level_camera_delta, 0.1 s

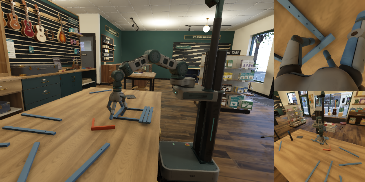R -124 369 948, 0 100 0, -98 0 18, 45, tips 0 -32 157, 124 0 139, 0 32 158, -124 0 138. Base. Camera 398, 1 21 98, 100 -4 0

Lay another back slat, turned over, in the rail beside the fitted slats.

R499498500500500500501t500500500i500500500m500500500r500500500
